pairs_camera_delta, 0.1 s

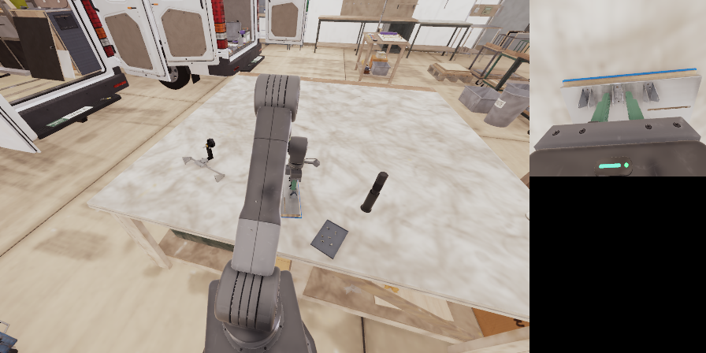R 137 41 969, 0 73 68, -5 68 -73, 28. Base. Camera 736, 0 -73 -68

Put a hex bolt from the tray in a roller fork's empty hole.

position x=+1 y=-10 z=-9 | base forward=+0 left=+0 turn_left=+0.0
